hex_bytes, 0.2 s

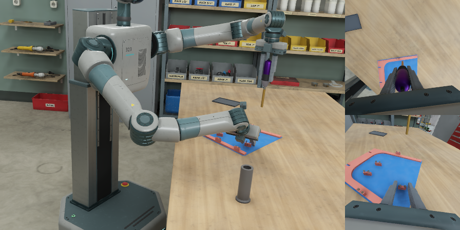R 356 607 1467, 36 61 70, 89 0 -46, 37. L 445 374 1660, 0 100 1, 80 1 -60, 34. Base. Camera 632, 2 33 94, 100 -6 0

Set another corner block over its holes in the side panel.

7F07FE80D800800800B54800800800800800800FFF800800800
